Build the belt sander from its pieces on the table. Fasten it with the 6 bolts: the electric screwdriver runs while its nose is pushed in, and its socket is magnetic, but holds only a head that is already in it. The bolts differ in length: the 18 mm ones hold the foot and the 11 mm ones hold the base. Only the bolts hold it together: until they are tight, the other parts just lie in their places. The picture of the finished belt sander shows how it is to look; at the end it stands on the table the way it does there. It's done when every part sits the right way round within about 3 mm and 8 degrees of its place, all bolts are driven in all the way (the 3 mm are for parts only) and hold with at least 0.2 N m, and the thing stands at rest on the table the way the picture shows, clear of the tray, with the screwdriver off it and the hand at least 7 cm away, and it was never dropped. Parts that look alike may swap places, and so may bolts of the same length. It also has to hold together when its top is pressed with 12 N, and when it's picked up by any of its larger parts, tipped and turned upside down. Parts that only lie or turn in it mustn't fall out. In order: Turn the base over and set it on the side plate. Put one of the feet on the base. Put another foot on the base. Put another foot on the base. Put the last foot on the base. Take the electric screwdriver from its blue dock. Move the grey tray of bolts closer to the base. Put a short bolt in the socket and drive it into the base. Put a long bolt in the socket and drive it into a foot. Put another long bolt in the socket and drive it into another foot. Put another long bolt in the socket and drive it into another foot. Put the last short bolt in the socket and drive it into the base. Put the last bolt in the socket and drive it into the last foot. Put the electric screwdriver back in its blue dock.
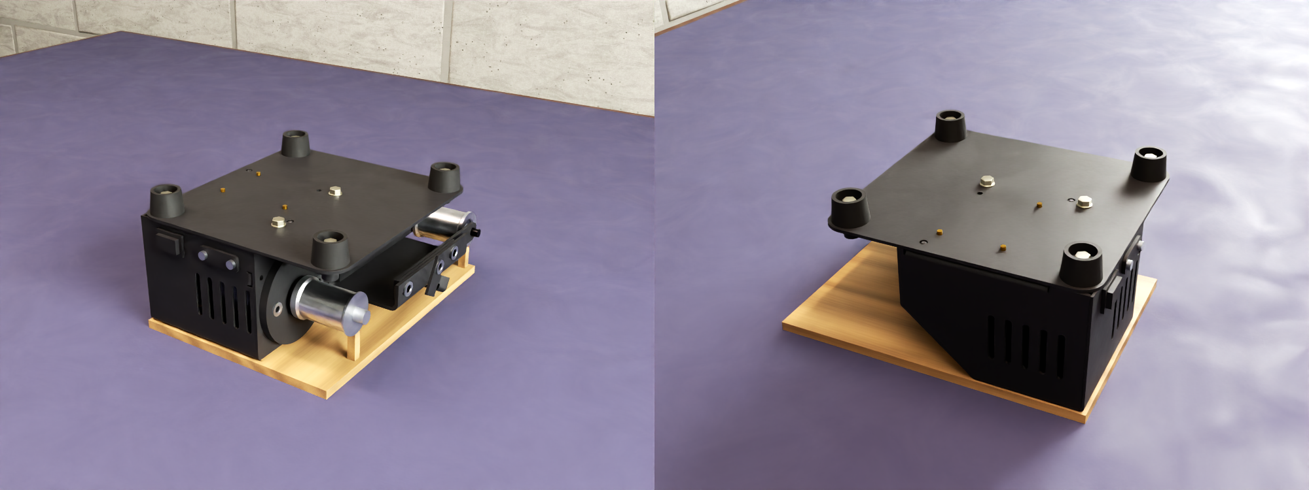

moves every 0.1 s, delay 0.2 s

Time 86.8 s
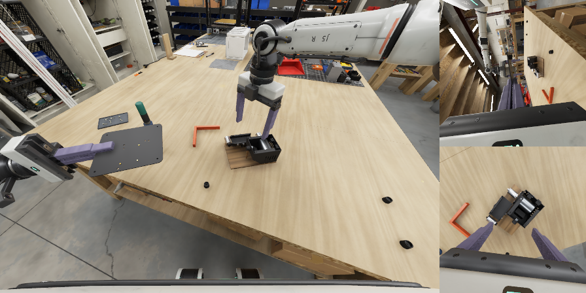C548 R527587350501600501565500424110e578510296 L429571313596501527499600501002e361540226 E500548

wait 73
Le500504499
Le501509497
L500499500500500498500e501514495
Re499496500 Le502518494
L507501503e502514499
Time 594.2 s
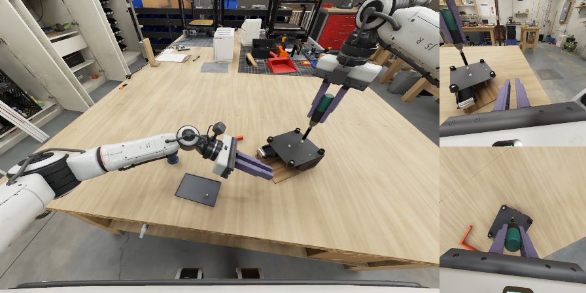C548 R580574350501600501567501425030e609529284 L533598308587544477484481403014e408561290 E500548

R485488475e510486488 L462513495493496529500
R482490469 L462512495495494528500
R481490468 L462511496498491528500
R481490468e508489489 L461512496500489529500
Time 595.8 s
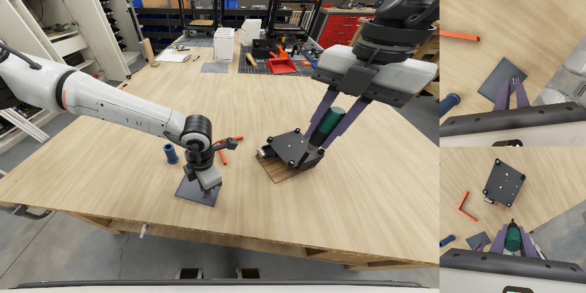C548 R555560310500600502567501425030e617516273 L487617303501600499553499415014e420517297 E500548

hold
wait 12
L500502500
L500505499
L501509499
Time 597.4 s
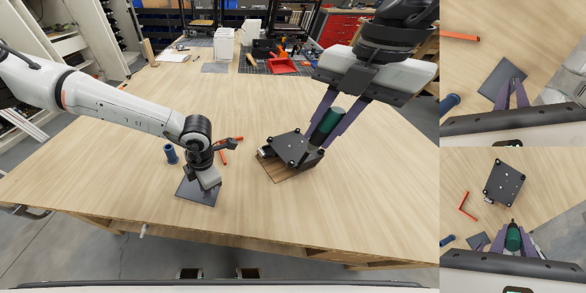C548 R555560310500600502567501426030e617516273 L487617303502600500553499415014e420517297 E500548

L501512499e506503502
L500512498
L500510499
L500508499
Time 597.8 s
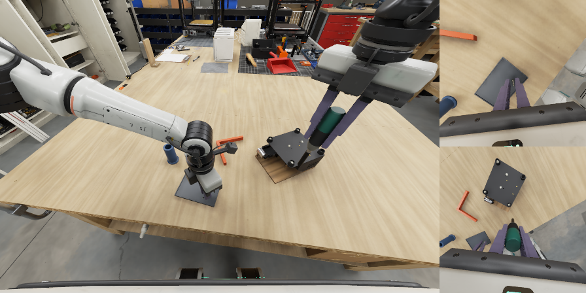C548 R555560310500600502567501425030e617516273 L487622303501600500553499415014e422518298 E500548

L500506500
L500504500
hold
L500501500500500500495
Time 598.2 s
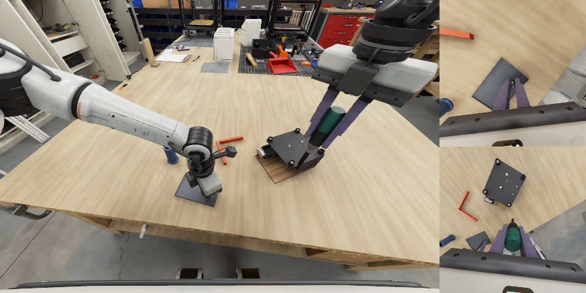C548 R555560310500600502567501426030e617516273 L487624303502600500553499415014e423520299 E500548

hold
hold
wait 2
L500501500500500500497
hold
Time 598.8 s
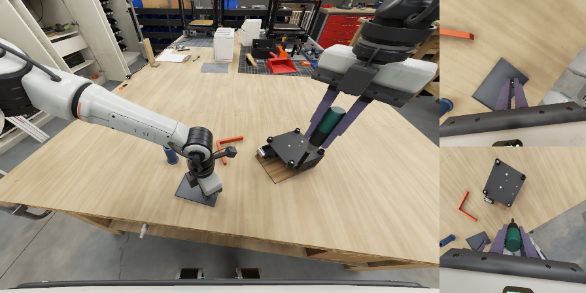C548 R555560310500600502567501426030e617516273 L487624303502600500553499415009e423520298 E500548

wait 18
L500498499
L500495500
L501492503
L501491505
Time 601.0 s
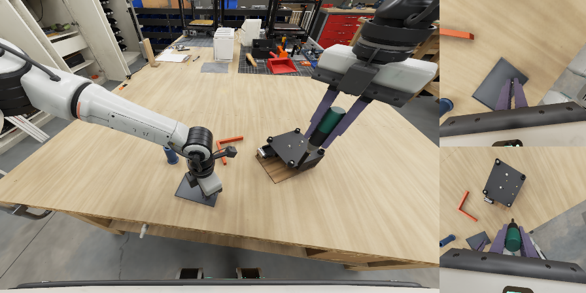C548 R555560310500600502567501426030e617516273 L487623303502600500553499415009e422519298 E500548

L501496506
L501502506
L500506503
L500507501
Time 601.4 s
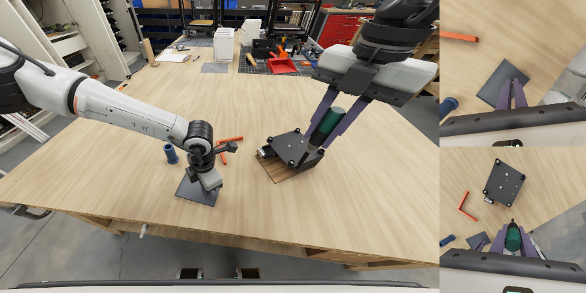C548 R555560310500600502567501426030e617516273 L487622305502600500553499415009e422519298 E500548

L500507500
L500505500500500500506
hold
hold
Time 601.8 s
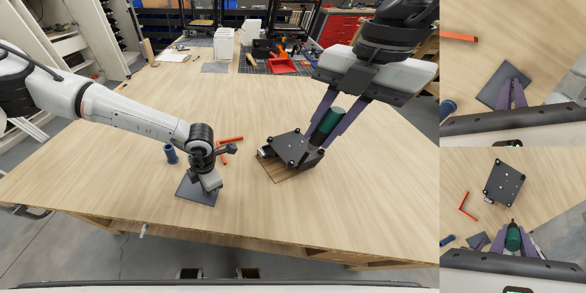C548 R555560310500600502567501426030e617516273 L487624305501600500553499415009e423521299 E500548

hold
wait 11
L500500501
L500494501
L499488500
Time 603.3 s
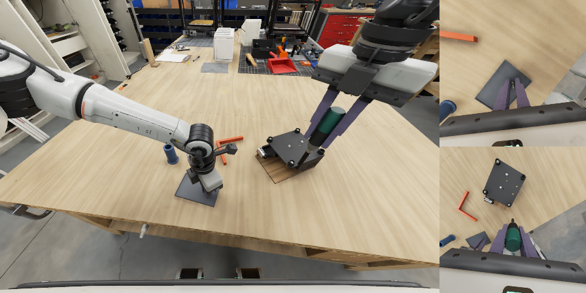C548 R555560310500600502567501426030e617516273 L487624306502600500553499415015e423521299 E500548

L495484496
L492485493500499500500
L494491495
hold
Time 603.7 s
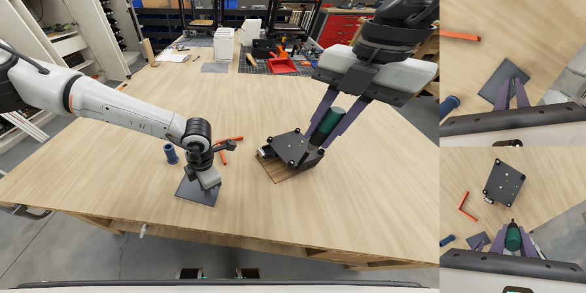C548 R555560310500600502567501426030e617516273 L485618304502600500553499415015e420517297 E500548

hold
L500500500
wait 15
L500501500
L500505500
L500509500
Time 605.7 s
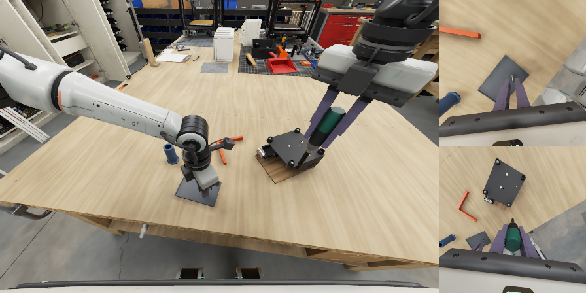C548 R555560310500600502567501426030e617516273 L485618304502600500553499415015e419516297 E500548

L500511500
L500511499
L499509500
L499507500
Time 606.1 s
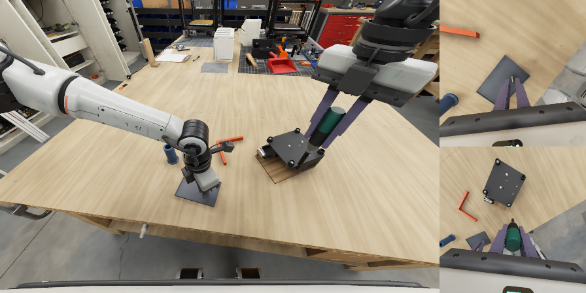C548 R555560310500600502567501426030e617516273 L485621304502600499553499415015e420519298 E500548

L500505500
L500503500
hold
L500502500500500500486
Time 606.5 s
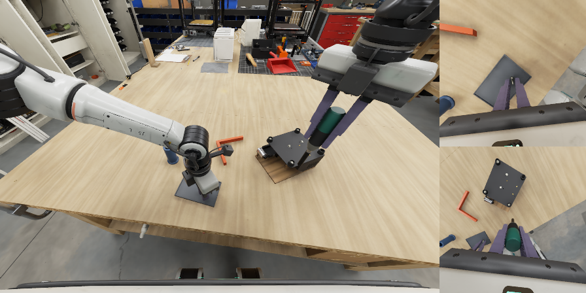C548 R555560310500600502567501426030e617516273 L485624304502600500553499415014e420520298 E500548

hold
hold
hold
hold
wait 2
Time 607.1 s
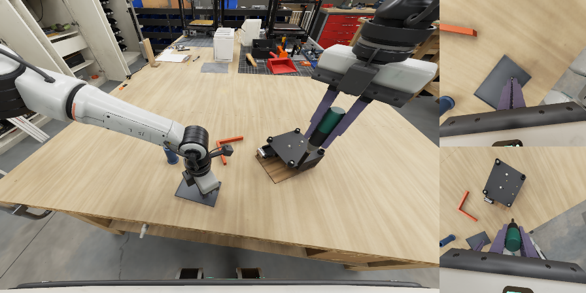C548 R555560310500600502567501426030e617516273 L485624304502600500553499415003e420520298 E500548

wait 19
L499496500
L499489499
L500480499
L502473500499501499500e495484494
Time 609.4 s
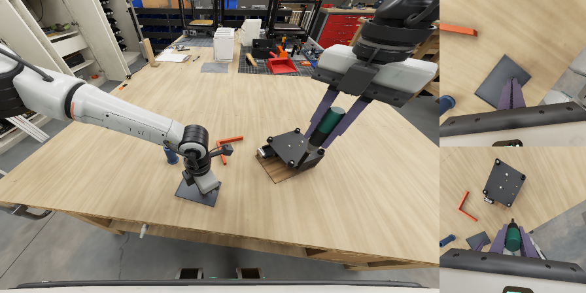C548 R555560310500600501567501426030e617516273 L485622304502600500553499415003e419519297 E500548

L507473501498503496500
L514477501496506491500
L524482501494509485500
L533486500493512479500
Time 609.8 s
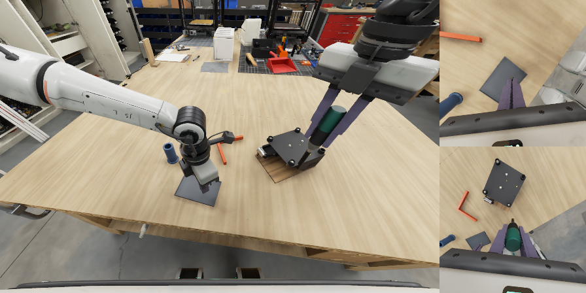C548 R555560310500600502567501426030e617516273 L488610304508600497549493413003e415514295 E500548

L537489500492514476500
L538491501492514475500
L538492501494513475500
L538491501496512475500
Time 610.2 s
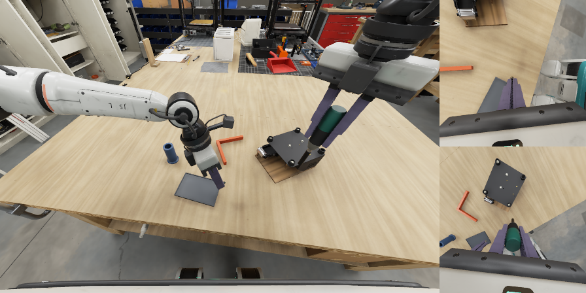C548 R555560310500600502567501426030e617516273 L505605304542588478520467408003e409527295 E500548

L537490502499510475500
L537489503501508474500
L537490504504505474500
L536490506506503473500
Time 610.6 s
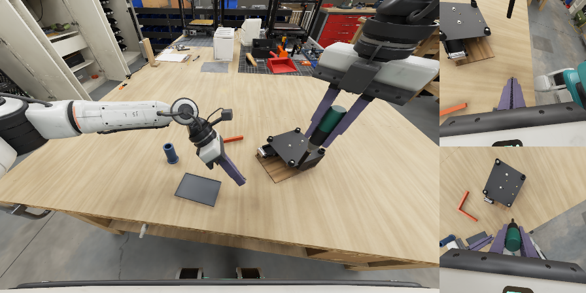C548 R555560310500600502567501426030e617516273 L519601305565569469496463407003e409544295 E500548

L537489506508501471500e503543490
L540487506510498469500
L541487506511496469500
L538488505511496471500
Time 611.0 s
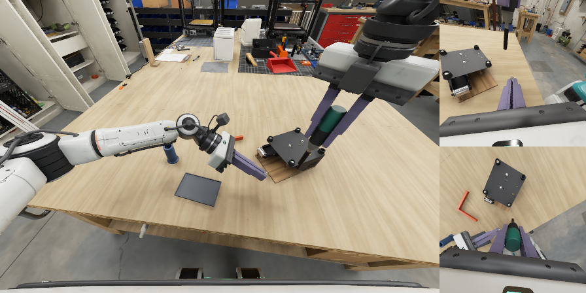C548 R555560310500600502567501425030e617516273 L536596308589539474481479404003e411563291 E500548

L532490503509497477500
L525493501506498485500
L519496499503499492500
L516500497
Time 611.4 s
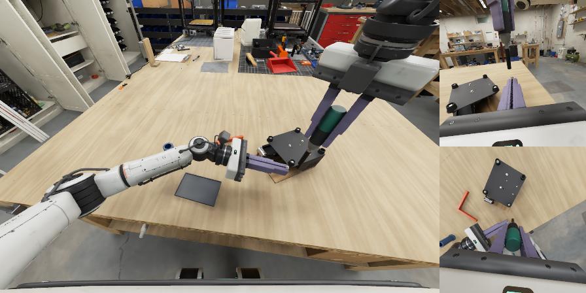C548 R555560310500600502567501425030e617516273 L550592310598509481481499402003e421583283 E500548

L511501498
hold
hold
hold
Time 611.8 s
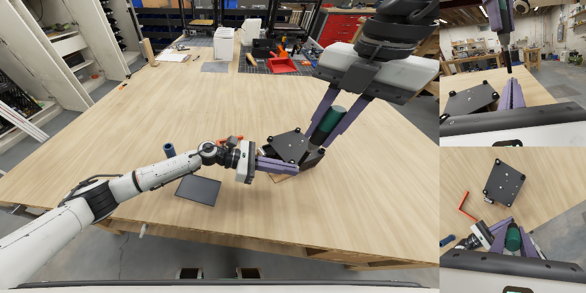C548 R555560310500600502567501426030e617516273 L555592309598507482482500402003e425584282 E500548

L500500499
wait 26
R500501499
R499503498
R499505498
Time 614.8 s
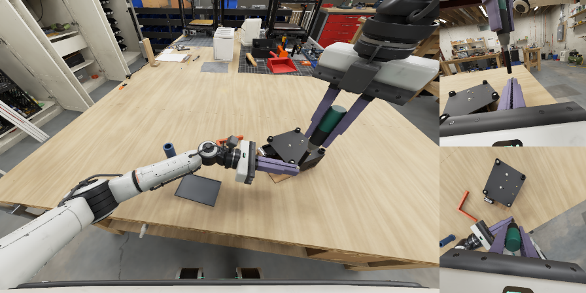C548 R555560310500600502567501426030e617516273 L555592309598507482482500402003e425584282 E500548

R499506498
R499507499
R500506499
R500506500
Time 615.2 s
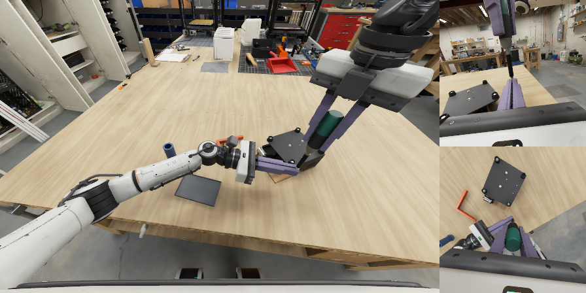C548 R555563309500600502567501426030e618517273 L555592309598507482482500402003e425584282 E500548

R501508500
R501508500
R500506499
R499505499
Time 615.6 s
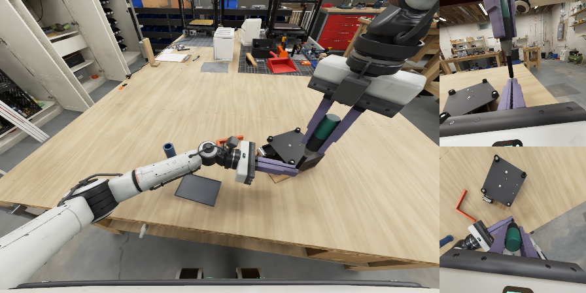C548 R555565309500600502567501425030e618518273 L555593309598508482482500402003e425584283 E500548

hold
R500502500
R501499500500500500500
R501497500
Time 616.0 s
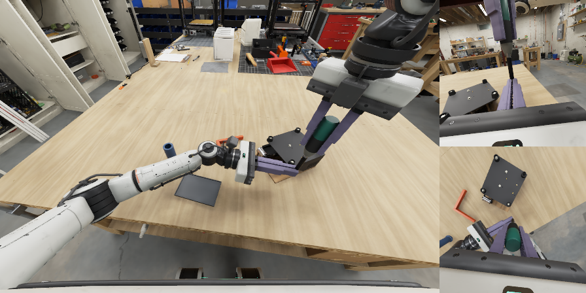C548 R555565309501600502567501426030e618518273 L555593309598508481481500402003e425584283 E500548

R500497499
hold
hold
R500500500
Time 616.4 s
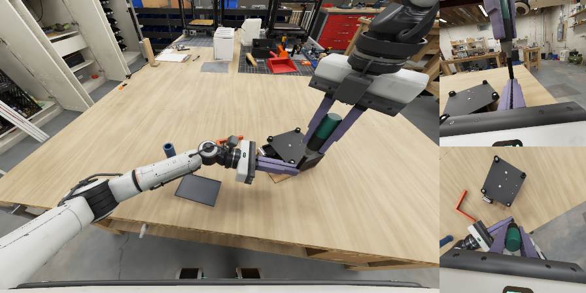C548 R555563309501600502567501426030e618518273 L555592309598507482481500402003e425584283 E500548

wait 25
L500500500500500500514
L500500500500500500511
hold
hold
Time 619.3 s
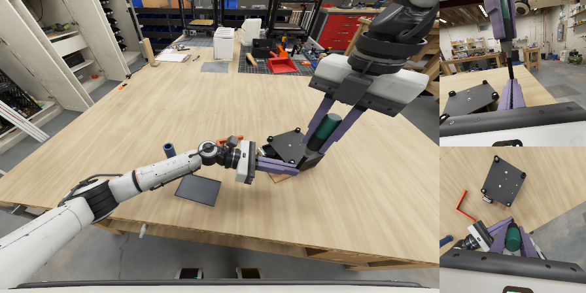C548 R555564309501600502567501426030e618518273 L555592309598507482481500402004e425584282 E500548

L499500500
R501498500 L493500501
R503496499 L484500503
R506493500 L479500504
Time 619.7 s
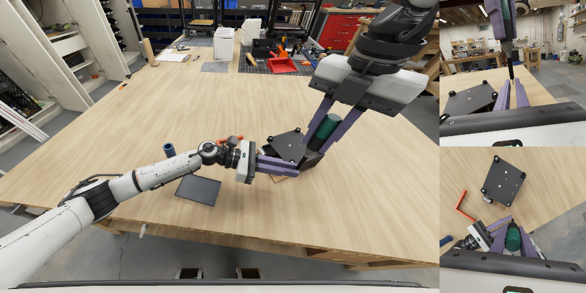C548 R555564309501600502567501426030e618518273 L555592309598507481481500402014e424584282 E500548

R510493501e504496494 L478500504
R518496509 L485500502
R526500518
R532501524
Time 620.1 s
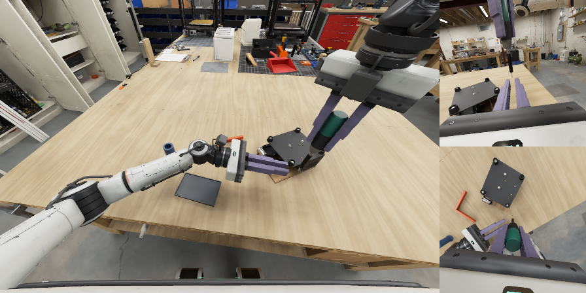C548 R559562309500600502567501426030e620518270 L546593311598507482482500402014e418584280 E500548

R535501528
R535501528
R534501528
R534501529
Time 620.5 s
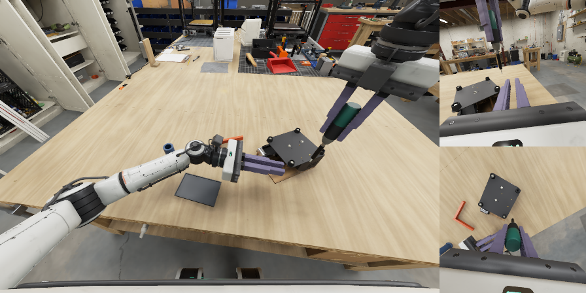C548 R573563320500600501567501426030e622521268 L546593310598507482482500402014e418584280 E500548

R534502530
R528506525
R520510518
R511511510
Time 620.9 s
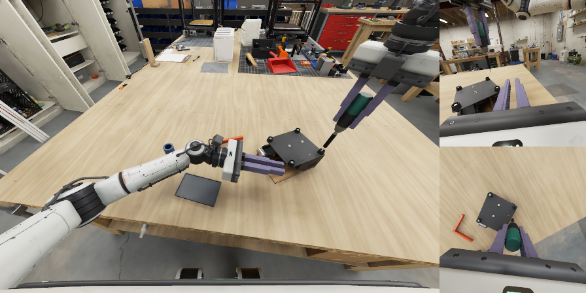C548 R588564333500600501567501426030e621522270 L546593310598507482482500402014e418584280 E500548

R504511504
R501508501
hold
hold
